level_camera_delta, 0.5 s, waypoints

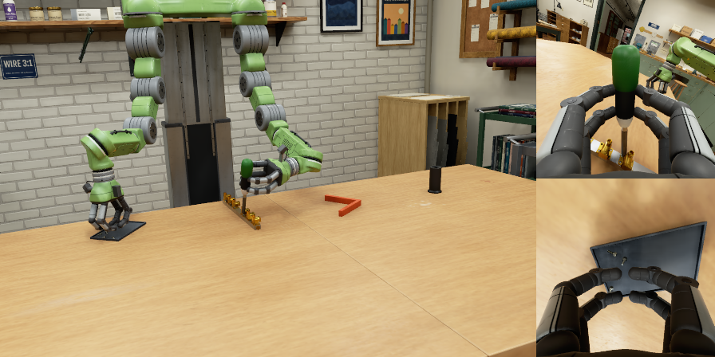R -475 462 1287, 5 100 -2, 47 0 88, 7, tips 18 -12 130, 18 12 130, -18 12 131, -18 -12 131. L -78 347 1342, -80 8 -60, -59 -34 74, 21, tips 19 18 145, 18 -19 145, -18 -20 145, -18 18 145. Base. Camera 1242, -1 25 97, 100 5 0

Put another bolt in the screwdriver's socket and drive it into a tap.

R500500501500500500499t500500500i500500500m500500500r500499500 L465441500486492493485t500469483i499544473m499543474r499456471 B500500500
